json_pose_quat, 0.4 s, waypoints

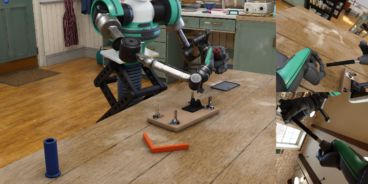R 631 50 246, 57 79 25, -73 35 58, 0, tips 35 63 103, 20 37 70, 5 35 70, -9 31 66, -21 29 64. L 520 100 124, 46 -64 -61, -65 -71 26, 0, tips 18 -41 106, 19 -53 108, 7 -44 65, -10 -42 58, -22 -41 52. Base. Camera 1612 -1290 594, -73 60 -31, 64 77 -1
{"right": {"position": [0.631, 0.050, 0.246], "rotation": [0.553, -0.091, 0.606, 0.565], "gripper": 0.000, "thumb": [0.035, 0.063, 0.103], "index": [0.020, 0.037, 0.070], "middle": [0.005, 0.035, 0.070], "ring": [-0.009, 0.031, 0.066], "little": [-0.021, 0.029, 0.064]}, "left": {"position": [0.520, 0.100, 0.124], "rotation": [0.264, 0.855, -0.274, 0.352], "gripper": 0.000, "thumb": [0.018, -0.041, 0.106], "index": [0.019, -0.053, 0.108], "middle": [0.007, -0.044, 0.065], "ring": [-0.010, -0.042, 0.058], "little": [-0.022, -0.041, 0.052]}, "base": [0.000, 0.000, 0.000]}

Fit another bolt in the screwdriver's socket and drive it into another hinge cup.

{"right": {"rotation": [0.551, -0.091, 0.608, 0.563], "thumb": [0.035, 0.065, 0.102], "index": [0.022, 0.045, 0.057], "middle": [0.006, 0.043, 0.058], "ring": [-0.011, 0.041, 0.051], "little": [-0.021, 0.039, 0.048]}, "left": {"position": [0.522, 0.097, 0.128], "rotation": [0.263, 0.858, -0.267, 0.353], "thumb": [0.019, -0.044, 0.105], "index": [0.019, -0.050, 0.105], "little": [-0.021, -0.041, 0.053]}}
